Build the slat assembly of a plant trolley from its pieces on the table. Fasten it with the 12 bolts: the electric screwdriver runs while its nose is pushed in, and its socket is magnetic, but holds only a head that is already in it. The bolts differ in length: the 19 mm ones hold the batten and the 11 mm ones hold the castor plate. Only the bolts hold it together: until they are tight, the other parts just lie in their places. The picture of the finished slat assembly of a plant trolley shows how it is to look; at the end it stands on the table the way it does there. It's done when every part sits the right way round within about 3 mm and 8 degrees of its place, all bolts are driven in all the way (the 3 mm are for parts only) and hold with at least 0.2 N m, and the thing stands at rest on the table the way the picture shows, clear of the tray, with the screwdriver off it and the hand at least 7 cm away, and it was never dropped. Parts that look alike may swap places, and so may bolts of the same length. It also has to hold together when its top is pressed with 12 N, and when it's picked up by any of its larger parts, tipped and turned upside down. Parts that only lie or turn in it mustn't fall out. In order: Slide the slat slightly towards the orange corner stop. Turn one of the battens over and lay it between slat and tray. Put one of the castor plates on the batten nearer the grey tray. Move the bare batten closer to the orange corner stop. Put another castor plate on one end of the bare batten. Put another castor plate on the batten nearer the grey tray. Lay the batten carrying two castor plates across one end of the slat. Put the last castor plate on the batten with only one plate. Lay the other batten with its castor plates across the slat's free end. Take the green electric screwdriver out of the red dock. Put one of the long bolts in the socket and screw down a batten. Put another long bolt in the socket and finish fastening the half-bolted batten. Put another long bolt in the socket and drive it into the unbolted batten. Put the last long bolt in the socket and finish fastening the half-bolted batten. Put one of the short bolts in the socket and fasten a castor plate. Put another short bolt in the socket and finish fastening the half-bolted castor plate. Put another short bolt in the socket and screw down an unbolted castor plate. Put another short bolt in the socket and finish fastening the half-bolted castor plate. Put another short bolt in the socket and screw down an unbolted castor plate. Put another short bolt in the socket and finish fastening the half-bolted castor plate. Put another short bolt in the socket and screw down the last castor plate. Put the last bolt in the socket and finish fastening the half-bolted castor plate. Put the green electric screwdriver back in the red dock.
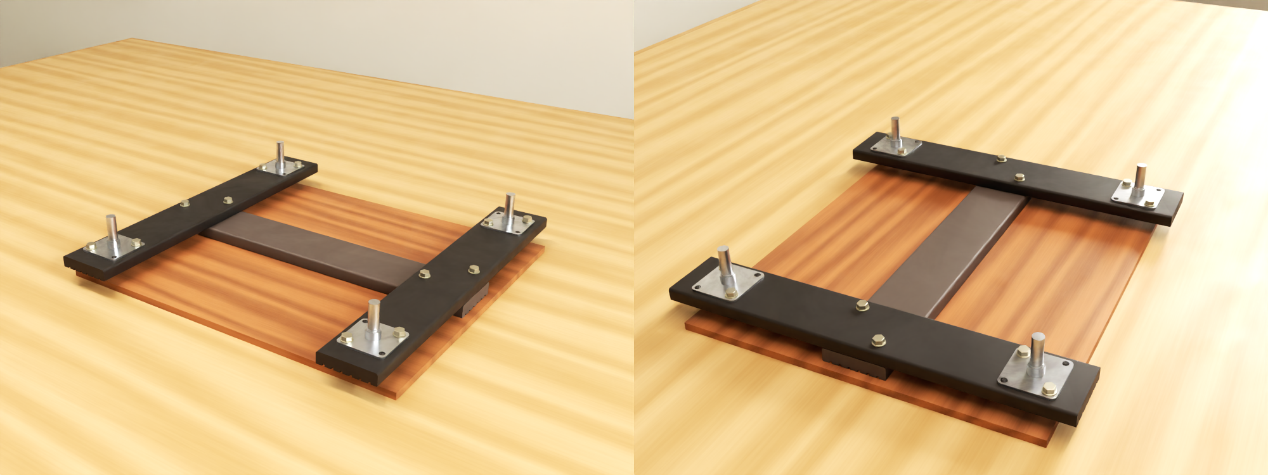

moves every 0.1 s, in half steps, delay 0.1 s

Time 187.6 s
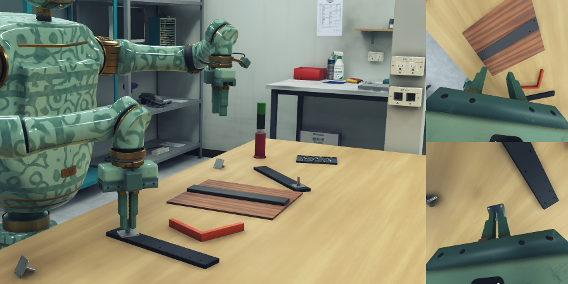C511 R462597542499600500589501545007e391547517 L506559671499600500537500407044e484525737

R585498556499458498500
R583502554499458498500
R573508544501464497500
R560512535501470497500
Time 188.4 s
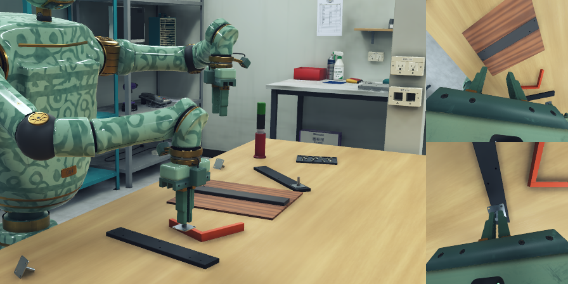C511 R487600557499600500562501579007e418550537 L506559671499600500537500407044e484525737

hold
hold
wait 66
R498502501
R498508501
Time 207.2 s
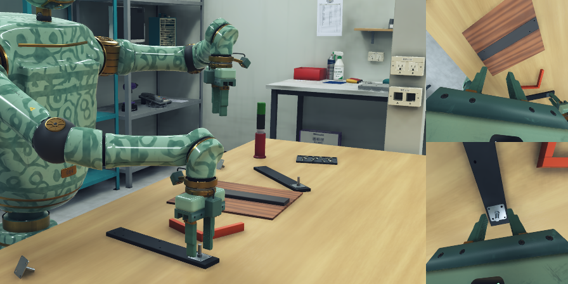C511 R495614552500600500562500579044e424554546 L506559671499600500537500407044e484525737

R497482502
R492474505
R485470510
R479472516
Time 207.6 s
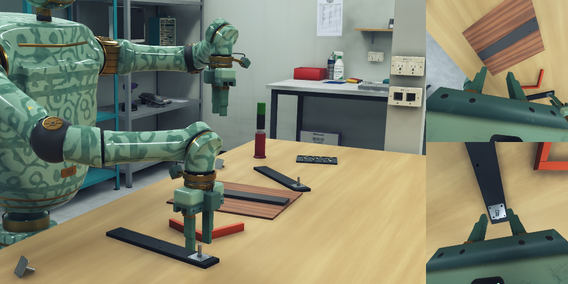C511 R494610553500600500562500579044e423553544 L506559671499600500537500407044e484525737

R477476517
R482482516
R487486513
R493492507
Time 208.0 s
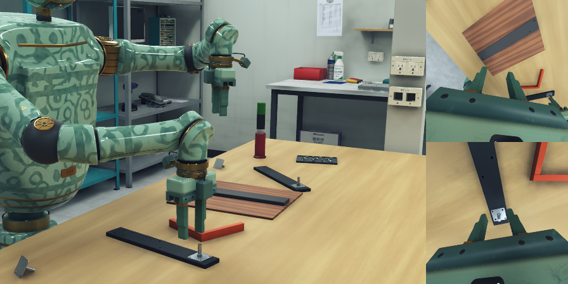C511 R491606556500600500562500579044e420553541 L506559671499600500537500407044e484525737

R496496500501502502500
hold
hold
hold
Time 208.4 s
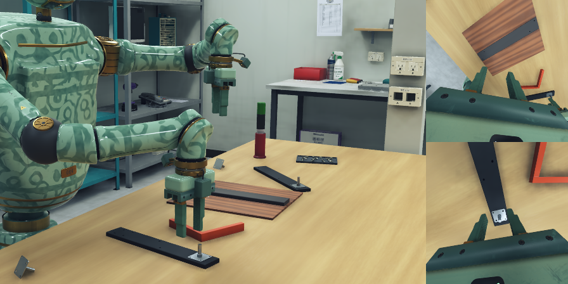C511 R490605556499600500563500578044e420553540 L506559671499600500537500407044e484525737

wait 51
R500498500500500500518
R497492499500502500500
R492486498500506500500
R474482493499516498500
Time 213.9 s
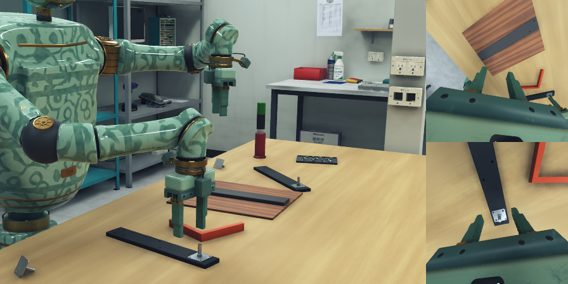C511 R490604556499600500563500577062e420553540 L506559671499600500537500407044e484525737

R455480488500526500500
R431486480500540500500
R412492473500552500500
R403498469501558502500
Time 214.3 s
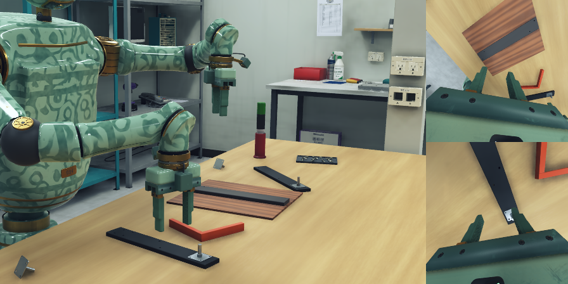C511 R479601553501600500579500561062e412552532 L506559671499600500537500407044e484525737

R403500469501558502500
R401500470501560502500
R397500468501560502500
R397500468501560502500
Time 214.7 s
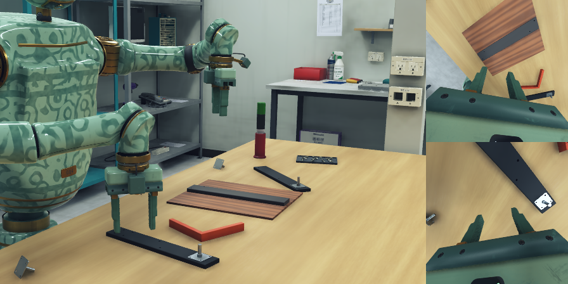C511 R459601547501600500597499524062e395550520 L506559671499600500537500407044e484525737

R399500467501560502500
R402500467502560503500
R403498466501560502500
R403498466501560502500
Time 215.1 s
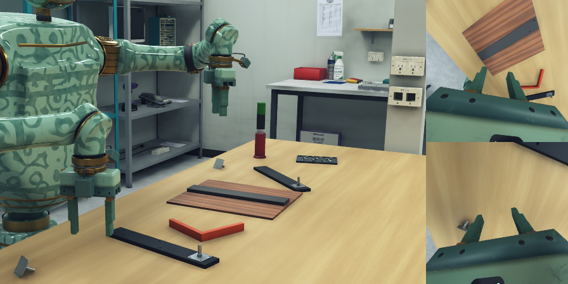C511 R439601540501600500598499481062e374545512 L506559671499600500537500407044e484525737

R404498468501560502500
R404498471501560502500
R405500472501558502500
R410502474501552502500
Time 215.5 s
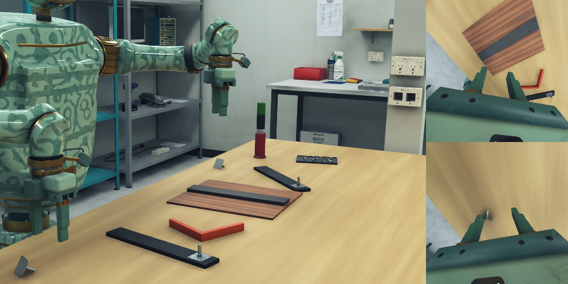C511 R419601534501600500581499442062e354536510 L506559671499600500537500407044e484525737

R424506477501544502500
R446508482500532500500
R466506488500520500500
R484504493500510500500
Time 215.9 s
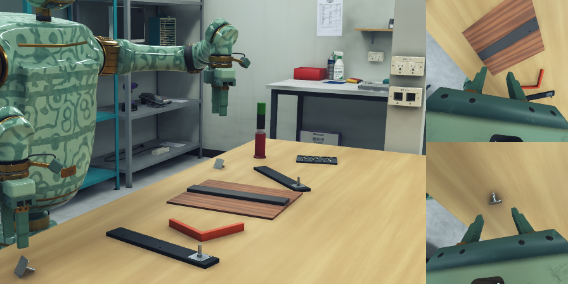C511 R406602529501600500561499421062e339526512 L506559671499600500537500407044e484525737

hold
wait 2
R498498501
hold
hold
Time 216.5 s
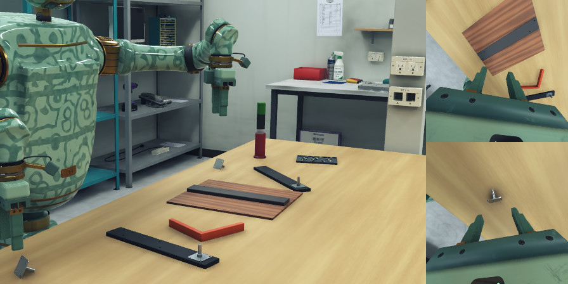C511 R404602529501600500559499419062e337524513 L506559671499600500537500407044e484525737

R500500500
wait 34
R501506502
R502512503501500502500
R504524507
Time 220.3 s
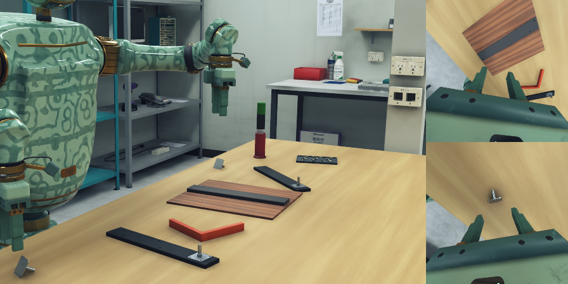C511 R405603529501600500559499420062e337525513 L506559671499600500537500407044e484525737

R506534510
R507540512498498501500
R507538507
R502536503
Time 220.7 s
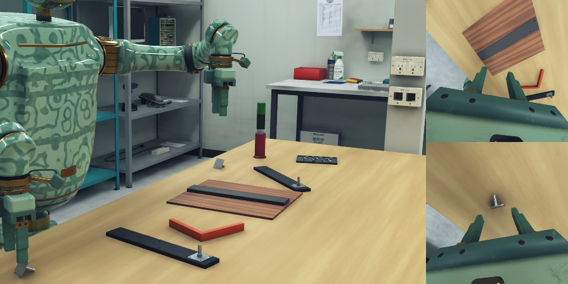C511 R406610531499600500560500420062e340529512 L506559671499600500537500407044e484525737

R498532501
R497522499
R500514500
hold
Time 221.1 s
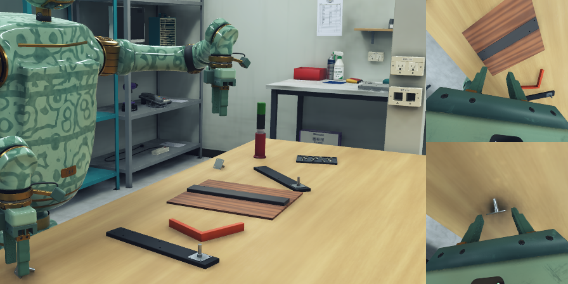C511 R406616531499600500560500420062e342533512 L506559671499600500537500407044e484525737

hold
R500498500500500500460
R500500500500500500460
R500500500500500500460
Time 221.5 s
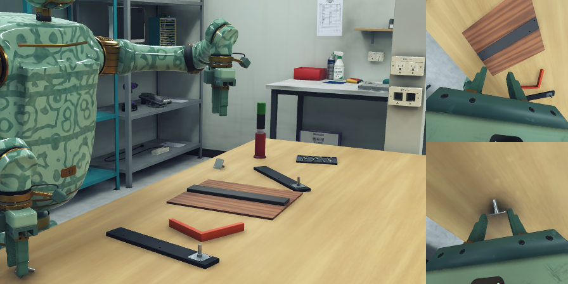C511 R406617531499600500560500420037e343533512 L506559671499600500537500407044e484525737

R500500500500500500490
R500500500500500500490
R500500500500500500490
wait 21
L500500500500500500506
R500496500 L498500497498494501500
R500490500 L496502490497484502500
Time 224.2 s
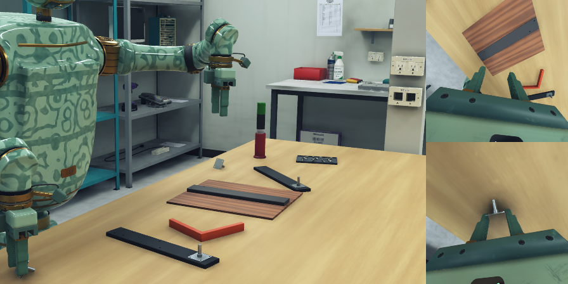C511 R406617531499600500560500420037e343533512 L506559671499600500537500407050e484525737

R501476502 L493506481493468504500
R504460502502500499500 L487508468491450508500
R509446506503498498500 L484512456487432513500
R516440514507496496500 L483518447486420518500
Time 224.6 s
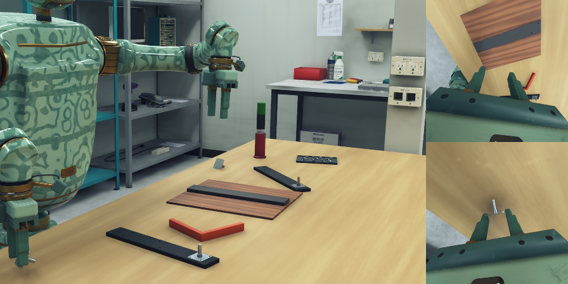C511 R407611531500600500560500420037e342531512 L504561665495600494561498421050e485525736

R532442525515494493500 L484520444488414522500
R551446539521490489500 L481518443487412525500
R568458552527488483500 L480516442488412526500
R582468562531486478500 L480516442490414530500
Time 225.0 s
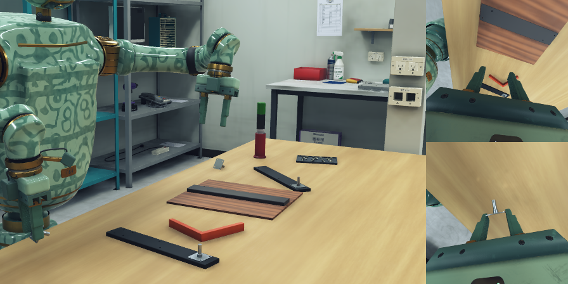C511 R413600536504599509564504423037e343529511 L501564655488598482593505464050e487526733

R588472568533484477500 L481518443494416535500
R588472568534484476500 L484518444493416538500
R589470570533484474500 L482518445495416541500
R589472570532486473500 L480516446497418544500
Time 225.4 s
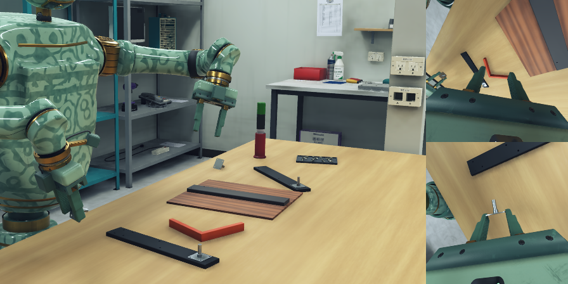C511 R433593551518592536574511434037e352536510 L497568642480592466590531530050e488528730

R590472571533486470500 L479516445499420548500
R591470570533488470500e557540509 L481516443500422549500
R590470568531488471500 L481514443501426551500
R588470568530490469500 L481514443504428554500
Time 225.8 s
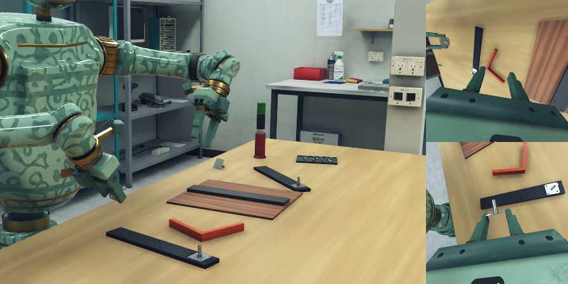C511 R452587565530576557582509444037e364545511 L493572630473584453546555570050e489531727

R583472564529490470500 L481514443503428557500
R574472557525492472500 L481514443505430561500
R559476545521494477500 L480514446507434564500
R540484529514498484500 L482514445508436566500
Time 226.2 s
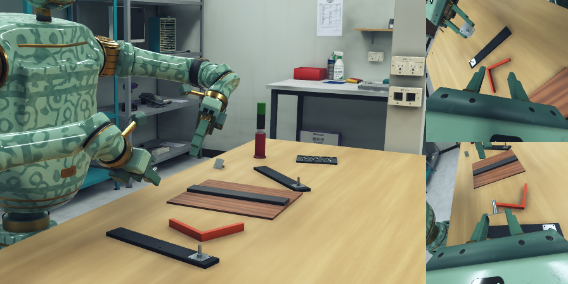C511 R466582577538559572587503451037e377555516 L490575620467574442489558581050e491534722

R520492516508500490500 L482514445511440566500
R507498507 L482516445512442568500
L483516447511448566500
L481516448508456558500
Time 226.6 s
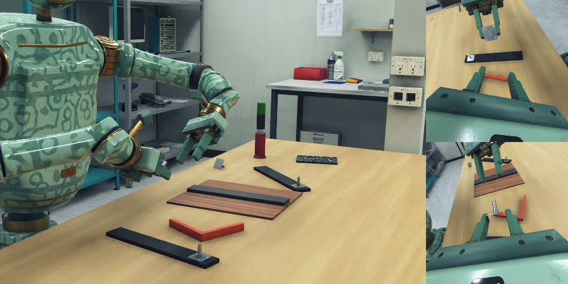C511 R472580581541550576588500452037e380559519 L486579607461561431428527564050e492538716

L478514450507468545500
L478510450505480530500
L478510454502488515500
L480510461
